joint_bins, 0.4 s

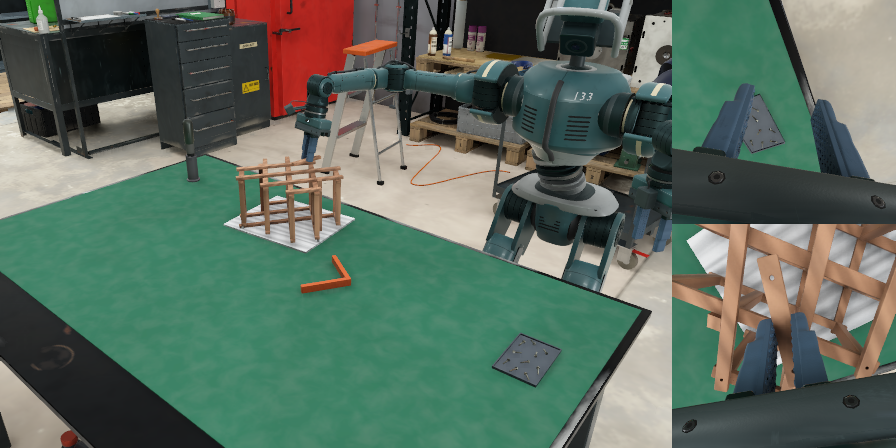R joints 91 87 -89 80 90 -79 3, 430 -600 221, 24 -3 -97, -16 -99 -1, 13. L joints 106 66 -97 103 98 -96 3, 438 340 273, 0 0 -100, 55 83 0, 46. Torso joints 392. Base. Camera 1643 535 821, -69 -58 -44, -65 76 1

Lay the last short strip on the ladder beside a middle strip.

119 121 133 66 129 133 116 0 128 128 128 128 128 128 128 107 128 128 128 128
